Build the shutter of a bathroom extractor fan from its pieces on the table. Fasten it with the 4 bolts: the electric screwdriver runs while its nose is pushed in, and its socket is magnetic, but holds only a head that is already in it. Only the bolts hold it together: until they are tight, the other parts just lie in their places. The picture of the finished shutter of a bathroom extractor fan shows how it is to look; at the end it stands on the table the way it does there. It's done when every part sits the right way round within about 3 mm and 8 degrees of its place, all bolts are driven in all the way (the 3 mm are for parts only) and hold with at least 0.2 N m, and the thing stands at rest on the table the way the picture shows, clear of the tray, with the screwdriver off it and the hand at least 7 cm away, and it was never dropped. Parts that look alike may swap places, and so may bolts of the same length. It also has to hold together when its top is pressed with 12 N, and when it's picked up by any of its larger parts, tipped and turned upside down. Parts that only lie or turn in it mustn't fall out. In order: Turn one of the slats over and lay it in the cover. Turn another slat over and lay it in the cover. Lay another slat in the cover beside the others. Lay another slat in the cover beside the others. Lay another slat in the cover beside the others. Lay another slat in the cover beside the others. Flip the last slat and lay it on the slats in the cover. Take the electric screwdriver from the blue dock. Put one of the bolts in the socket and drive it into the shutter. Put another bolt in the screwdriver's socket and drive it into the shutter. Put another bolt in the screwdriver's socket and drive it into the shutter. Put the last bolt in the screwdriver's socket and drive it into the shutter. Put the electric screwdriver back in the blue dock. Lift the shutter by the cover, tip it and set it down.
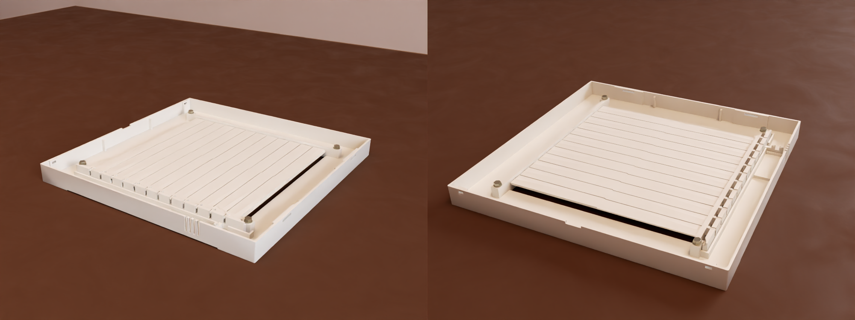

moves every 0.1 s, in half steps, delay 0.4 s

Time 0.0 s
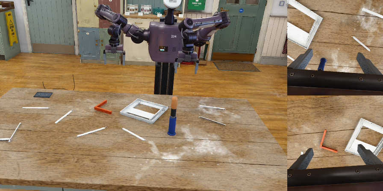C525 R459646682500600500600500495110e434572752 L571643642500600500600500495110e628570690

R503498503 L503498503
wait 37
L510506504500506500494
L530520513500520500500e520490514
L549532522500534500484e537478531
L569542530499548501500e549482536
L579550535499556501482
L580554536501558501500e563512527
L579554535500558500490
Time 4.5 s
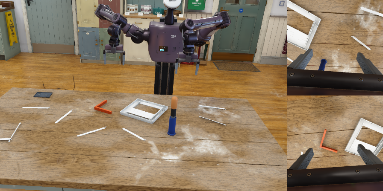C525 R459646682500600500600500495110e434572752 L573646643501600500599500488110e630569692

L579554535500558500500
L582554535500558500490e566540525
L583554536500558500500e568550526
L582556537500558500490e566556530
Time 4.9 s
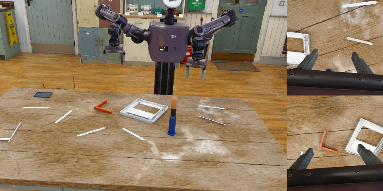C525 R459646682500600500600500495110e434572752 L590657650500600500586500450084e644568699

L580556536499558499500e562558534
L582556535499560499491e559564540
L580554536500560500500e556572549
L579556535501558499488
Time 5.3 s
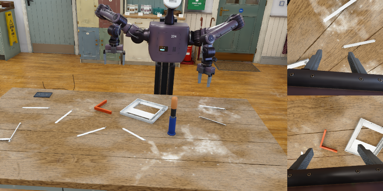C525 R459646682500600500600500495110e434572752 L607669658499600500556501417064e659576706

L573558532499554499500e539568548
L562562526499546499500e532570544
L545572520499532499500
L527570513499520499500e507536507
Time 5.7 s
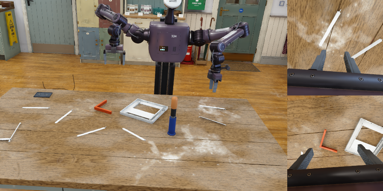C525 R459646682500600500600500495110e434572752 L625682666499600500513501401044e674591717

L511560506500510500500
L504548504e497516489
L500522503
L499502501499500499500
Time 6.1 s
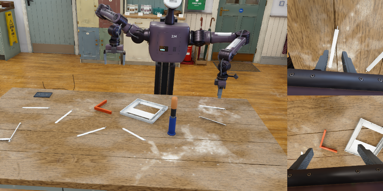C525 R460646682500600500600500495110e434572752 L639697671500600500479500402032e681605727

hold
hold
hold
hold
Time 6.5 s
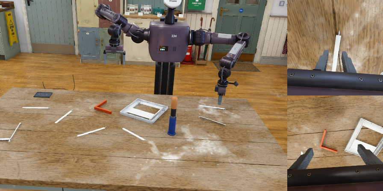C525 R459646682500600500600500495110e434572751 L641707672500600501475501403032e681609726

L500498503
hold
hold
hold
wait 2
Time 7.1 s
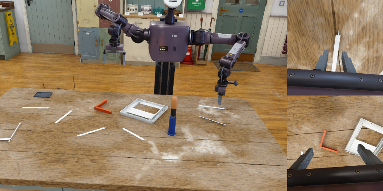C525 R459646682500600500600500495110e434572751 L641707672500600501475501403032e681609726

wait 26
L501500501500500500492
L517506494
L543512486500502500500e503512509
L555520482499504501500
L557524481499504501492
L540526486
L516528496500502500496
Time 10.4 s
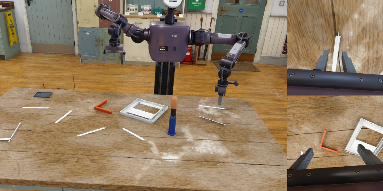C525 R459646682500600500600500495110e434572751 L642708671500600501475501403032e681609726

L503522500e497510489
L499514501
L500508503
hold
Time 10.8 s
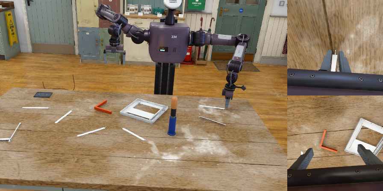C525 R460646682499600500600501495110e434572752 L653713667499600500472500404017e681611727

hold
L499498501499500499495
hold
hold
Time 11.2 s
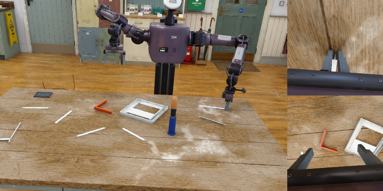C525 R459646682500600500600500495110e434573752 L654717667499600501471500404013e681613726

L499498501500500500497
hold
hold
hold
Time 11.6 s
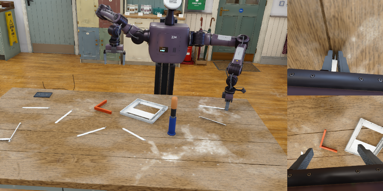C525 R460646682500600500600500495110e434573752 L654717667500600500471500404006e681613726

L500498503500500500497
hold
hold
hold
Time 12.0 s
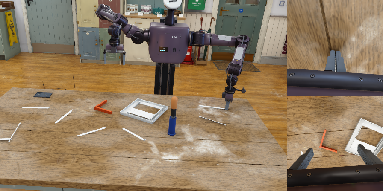C525 R460646682500600500600500495110e434573752 L653717667500600500471500404002e681613726

L500500500
hold
L500486503
L500456503
L501434501
L500434503
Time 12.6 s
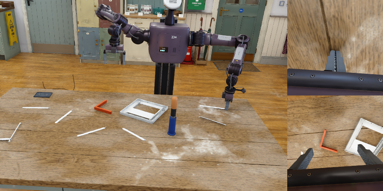C525 R460646682500600500600500495110e434573752 L653717667500600500471500404002e681613726

L500452503
R499500501 L501476501
hold
hold
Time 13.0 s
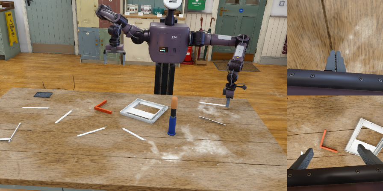C525 R460646682500600500600500495110e434573752 L654709667500600500472500404002e682612730

hold
hold
hold
L499498501
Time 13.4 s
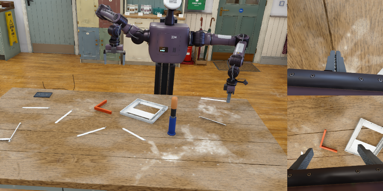C525 R459646682500600500600500495110e434573752 L654702667500600500471500404002e682612731

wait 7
R497500503499498499500
R493502504499496499500
R489504506497494497500e497504508
R486504506497492494500
R482508507496490493500
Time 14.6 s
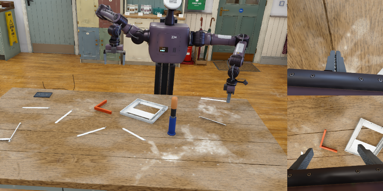C525 R459646682500600500600500495110e434573752 L654703667500600500471500404002e682612731

R482512507494486491500e487522518
R482514507494482491500
R484518507494480491500
R487524507492476489500
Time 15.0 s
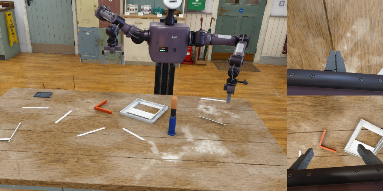C525 R457647683503600498600497501110e433575754 L654702667500600500471500404002e682612731

R491528506490474487500
R497532503489470489500
R504536501489464489500e487544510
R514538497487460487500e484552501
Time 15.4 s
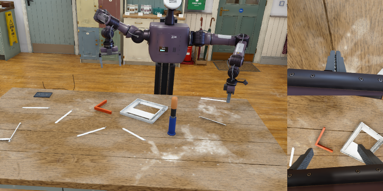C525 R453651684511599495598490515110e429581759 L654703667500600500471500404002e682611731

R521540493485456487500e485558493
R530542490483452489500e486560486 Le500504497
R540542486482448490500e489562477
R547538482480444491500
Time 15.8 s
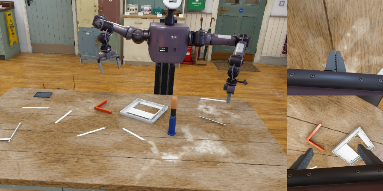C525 R453659684523597491589483541110e426592763 L654703667500600500471500404002e682612731

R554536481479440493500e493554459
R561534479477438494500 Le499496496
R564530476477436497500e499544445
R562528481477434500500e505536439
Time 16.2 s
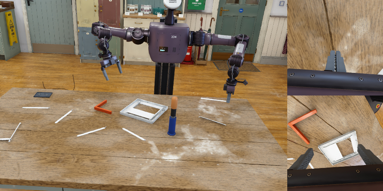C525 R461668680535593490565483574110e423605761 L654703667500600500471500404002e682612731

R562524481476432501500e506524438 Le500504497
R558520482476432504500e509512438
R555514482473430507500e512504435
R547514485476432510500e515494435
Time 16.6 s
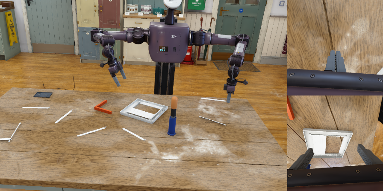C525 R474676675543590495521496598110e422615751 L654702667500600500471500404002e682612731

R538514488479434513500e517486438
R527512487480436514500e519478442
R517508489481440515500e519472448 Le499494496
R510506490483442517500e522468454
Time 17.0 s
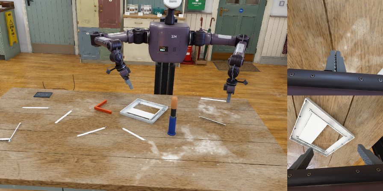C525 R487680671541591501468514594110e424618737 L654702667500600500472500404002e682612731

R501506490486446517500e522466459 Le497494494
R494502489487452518500e522466465
R489500489489456517500e520462469 Le499492493
R485498490491462517500e519466473
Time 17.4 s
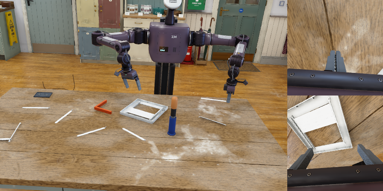C525 R493683667529596504426519565110e428613725 L654702667500600500471500404002e682613731

R483496489493466515500e517466478
R483498491494470514500
R482496493494476514500e514476486
R483496494497482511500
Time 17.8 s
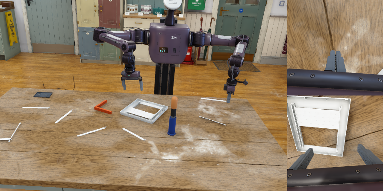C525 R491684665514599503406512532110e432606717 L654702667500600500472500404002e682613731

R487494496497486508500e511482492
R490496499497492506500
R496498501499496501500
hold
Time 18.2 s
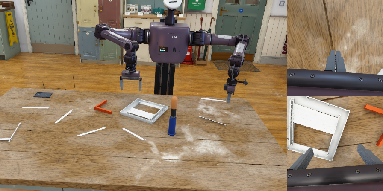C525 R487683662502600501401502510110e435599714 L654703667500600500471500404002e682612731

hold
hold
hold
hold
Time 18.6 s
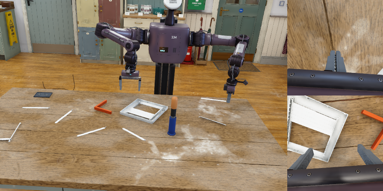C525 R486683661499600500400499504110e437597713 L654702667500600500472500404002e682613731

hold
hold
hold
R499498501
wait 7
R500500503500500500491
R514502506503496489500e500494503 L483496503497506508500
R538506510507488470477e494496508 L458492502494516520500
R559508515510480453500 L432488502488528531500
R569510519512476441464 L412484502483536539500
R573510518509474435500 L401480502477540545500
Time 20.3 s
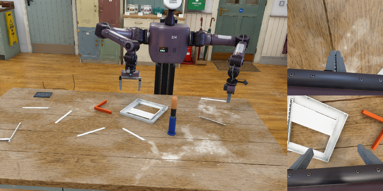C525 R487683661501600500400501504110e437597713 L653703667499600500471500404002e682613731

R576508518506476432479 L395478502471542548500
R576504515502478431500 L395478502467540546500
R575504516501480429487 L395478502464538546500
R573502518498484429500e501548493 L395476502460536545500
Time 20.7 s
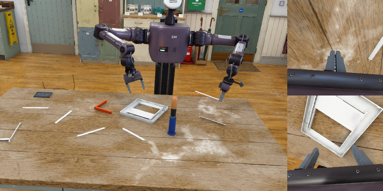C525 R500685665536592512408537491075e434600716 L637700667473596493452481414002e684614737

R571502518496486428487 L397474503456532543500e500508508
R568502518495488429500e510568487 L398474502453528543500
R565502518494492431493 L400474503450526543500e497512477
R556494515493496439500 L401468505449522542500
